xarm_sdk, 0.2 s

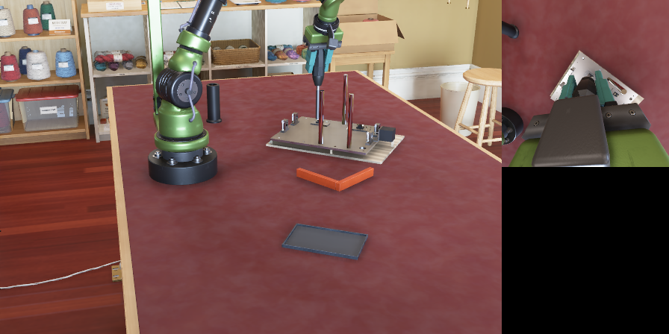R 414 223 190, -3 38 -92, 99 11 1, 37. Camera -162 -1522 617, 20 91 -37, 98 -22 -1
arm.set_servo_cartesian([413.8, 223.2, 190.2, 179.4, -22.6, 96.3])
arm.set_gripper_position(332)

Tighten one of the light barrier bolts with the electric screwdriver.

arm.set_servo_cartesian([414.3, 224.5, 190.2, 179.3, -22.7, 96.3])
arm.set_gripper_position(185)
